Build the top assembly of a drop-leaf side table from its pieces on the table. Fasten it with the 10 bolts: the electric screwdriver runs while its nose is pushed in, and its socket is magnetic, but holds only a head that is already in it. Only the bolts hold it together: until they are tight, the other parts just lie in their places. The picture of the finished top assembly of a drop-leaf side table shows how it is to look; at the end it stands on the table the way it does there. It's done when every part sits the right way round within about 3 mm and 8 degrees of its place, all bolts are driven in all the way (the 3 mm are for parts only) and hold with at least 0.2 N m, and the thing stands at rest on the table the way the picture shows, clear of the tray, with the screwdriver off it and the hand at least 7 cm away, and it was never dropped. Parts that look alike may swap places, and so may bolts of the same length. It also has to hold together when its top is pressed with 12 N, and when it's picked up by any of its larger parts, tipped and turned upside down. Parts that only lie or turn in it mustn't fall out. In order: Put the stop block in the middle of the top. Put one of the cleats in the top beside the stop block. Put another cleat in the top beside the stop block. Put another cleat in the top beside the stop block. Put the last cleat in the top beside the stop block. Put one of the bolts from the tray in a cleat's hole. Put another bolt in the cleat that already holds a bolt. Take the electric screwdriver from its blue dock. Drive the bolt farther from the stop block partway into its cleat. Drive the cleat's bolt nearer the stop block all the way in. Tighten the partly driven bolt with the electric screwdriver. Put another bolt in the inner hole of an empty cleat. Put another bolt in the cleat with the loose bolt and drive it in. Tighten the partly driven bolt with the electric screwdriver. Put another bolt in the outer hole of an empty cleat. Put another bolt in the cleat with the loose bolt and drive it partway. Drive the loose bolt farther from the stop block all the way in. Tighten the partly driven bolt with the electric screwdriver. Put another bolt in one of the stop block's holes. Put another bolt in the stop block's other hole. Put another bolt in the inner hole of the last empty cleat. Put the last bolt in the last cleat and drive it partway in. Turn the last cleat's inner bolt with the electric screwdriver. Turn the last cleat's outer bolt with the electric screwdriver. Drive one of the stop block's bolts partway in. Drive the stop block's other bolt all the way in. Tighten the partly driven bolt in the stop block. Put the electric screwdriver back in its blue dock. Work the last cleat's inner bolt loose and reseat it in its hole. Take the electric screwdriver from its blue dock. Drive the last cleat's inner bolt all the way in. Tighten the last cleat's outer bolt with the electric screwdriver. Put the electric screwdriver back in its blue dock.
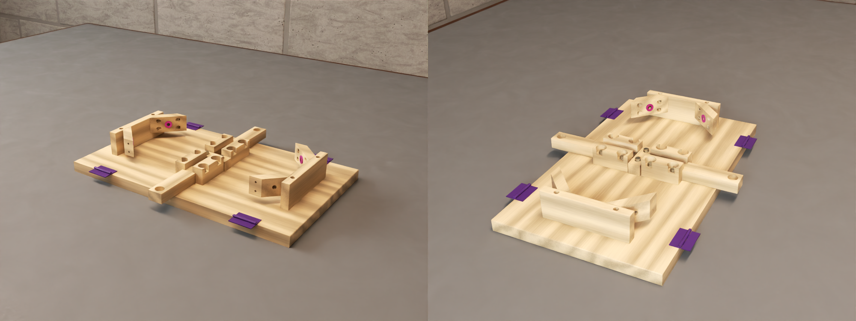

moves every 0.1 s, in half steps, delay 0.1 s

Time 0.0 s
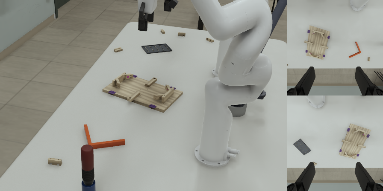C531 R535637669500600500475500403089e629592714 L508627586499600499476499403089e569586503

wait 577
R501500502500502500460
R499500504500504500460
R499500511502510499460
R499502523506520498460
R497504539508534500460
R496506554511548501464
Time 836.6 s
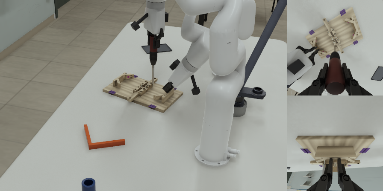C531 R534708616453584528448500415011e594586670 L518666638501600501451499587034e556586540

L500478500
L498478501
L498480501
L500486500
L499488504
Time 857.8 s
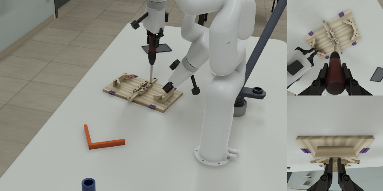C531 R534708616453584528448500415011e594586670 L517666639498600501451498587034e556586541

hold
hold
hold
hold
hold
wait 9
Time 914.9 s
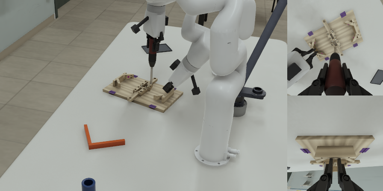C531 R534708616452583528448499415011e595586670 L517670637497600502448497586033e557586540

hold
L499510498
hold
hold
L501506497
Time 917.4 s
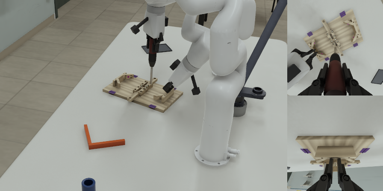C531 R534708616452583528448499415011e595586670 L517671637497600502449497586034e557586540

hold
hold
hold
hold
hold
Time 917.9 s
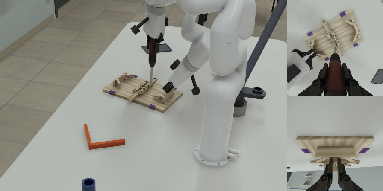C531 R534708616452583528448499415011e595586670 L517671637497600502449497586034e557586540

hold
hold
L503508497
hold
hold
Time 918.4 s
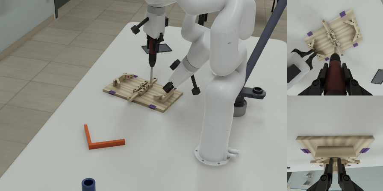C531 R534708616452583528448499415011e595586670 L517671637497600502449497586034e557585540

hold
hold
hold
hold
hold
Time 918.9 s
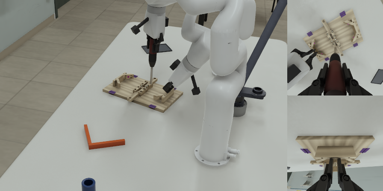C531 R534708616452583528448499415011e595586670 L517671637497600502449497586034e557585540

hold
hold
L503506495
hold
hold
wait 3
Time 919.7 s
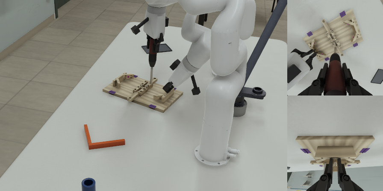C531 R534708616452583528448499415011e595586670 L517671637497600502449496586034e558585539

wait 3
L503506497
L501500497
L501496497
L500494500
L501490502
L501488502
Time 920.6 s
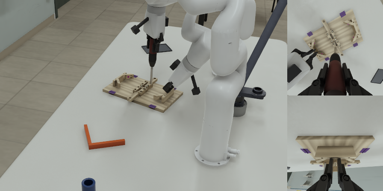C531 R534708616452583528448499415011e595586670 L517671637497600502449497586034e558585540

L501488502
L501490502
L498490501
L498490501
L498492501
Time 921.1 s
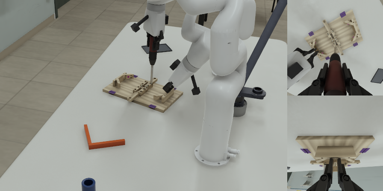C531 R534708616452583528448499415011e595586670 L517668637498600501450498586034e557586540

hold
hold
hold
hold
hold
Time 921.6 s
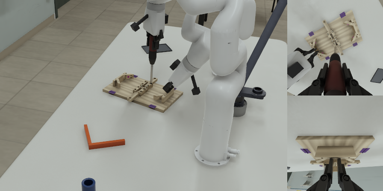C531 R534708616452583528448499415011e595586670 L517668637498600501449498586034e557586540

hold
hold
hold
hold
hold
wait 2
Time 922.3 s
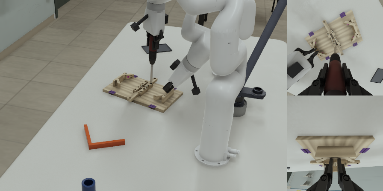C531 R534708616452583528448499415011e595586670 L517668637498600501449498586034e557586540

hold
hold
hold
hold
hold
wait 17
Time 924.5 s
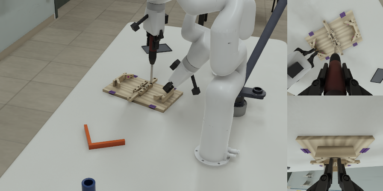C531 R534708616452583528448499415011e595586670 L517668637498600501449498586034e557586540

hold
hold
hold
hold
hold
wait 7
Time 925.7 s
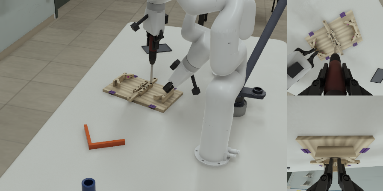C531 R534708616452583528448499415011e595586670 L517668637498600501449498586034e557586540

hold
hold
hold
hold
hold
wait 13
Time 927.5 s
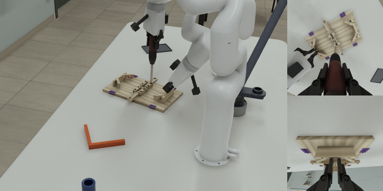C531 R534708616452583528448499415011e595586670 L517668637498600501449498586034e557586540

hold
hold
hold
hold
hold
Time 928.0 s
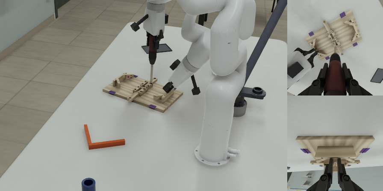C531 R534708616452583528448499415011e595586670 L517668637498600501449498586034e557586540

hold
hold
hold
hold
hold
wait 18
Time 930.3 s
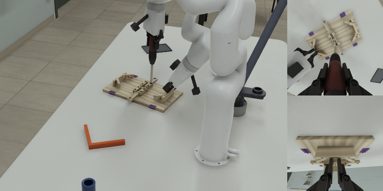C531 R534708616452583528448499415011e595586670 L517668637498600501449498586034e557586540

hold
hold
hold
hold
hold
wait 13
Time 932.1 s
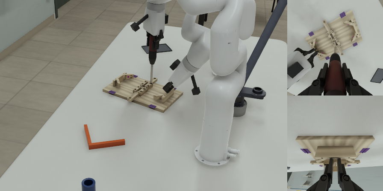C531 R534708616452583528448499415011e595586670 L517668637498600501449498586034e557586540

hold
hold
hold
hold
hold
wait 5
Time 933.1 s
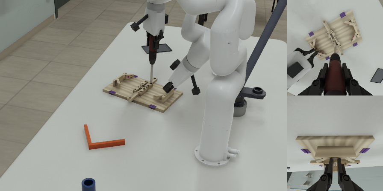C531 R534708616452583528448499415011e595586670 L517668637498600501449498586034e557586540

hold
hold
hold
hold
hold
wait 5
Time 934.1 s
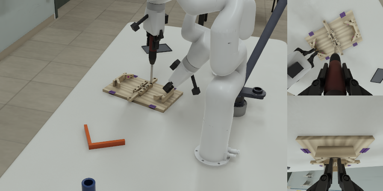C531 R534708616452583528448499415011e595586670 L517668637498600501449498586034e557586540

hold
hold
hold
hold
hold
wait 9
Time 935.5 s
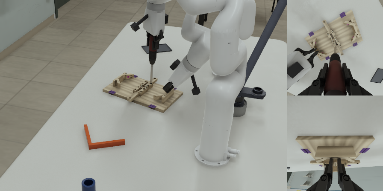C531 R534708616452583528448499415011e595586670 L517668637498600501449498586034e557586540

hold
hold
hold
hold
hold
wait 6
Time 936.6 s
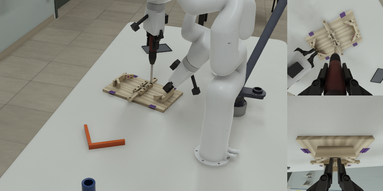C531 R534708616452583528448499415011e595586670 L517668637498600501449498586034e557586540

hold
hold
hold
hold
hold
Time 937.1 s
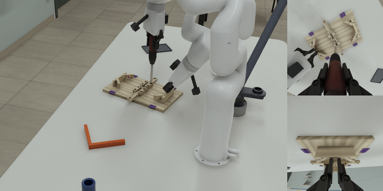C531 R534708616452583528448499415011e595586670 L517668637498600501449498586034e557586540

hold
hold
hold
hold
hold
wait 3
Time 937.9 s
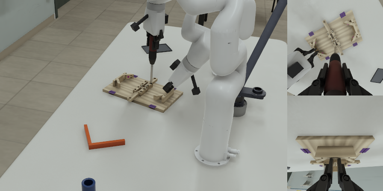C531 R534708616452583528448499415011e595586670 L517668637498600501449498586034e557586540

hold
hold
hold
hold
hold
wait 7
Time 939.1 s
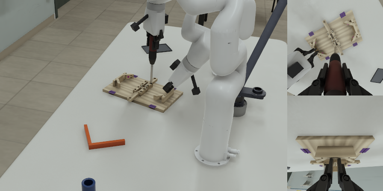C531 R534708616452583528448499415011e595586670 L517668637498600501449498586034e557586540

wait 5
L500494500
L500490500
L496484501
L493484498
L484482495
L471484488498500501500
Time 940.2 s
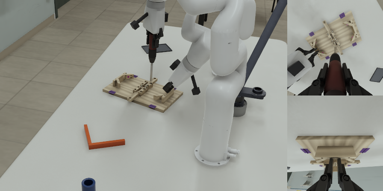C531 R534708616452583528448499415011e595586670 L515665637498600501450498586034e558585539

L462486485
L457490484498500501500
L465490488498500501500
L477492493
L491496497
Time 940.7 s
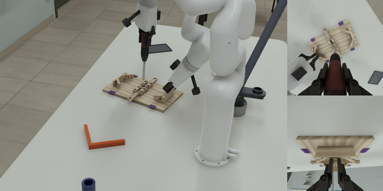C531 R534708616452583528448499415011e595586670 L507663634497600500450499586034e555586540

L495498497
hold
hold
hold
hold
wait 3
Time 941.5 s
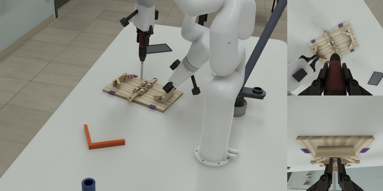C531 R534708616452583528448499415011e595586670 L506662633497600500450499586034e555586540

hold
hold
hold
hold
hold
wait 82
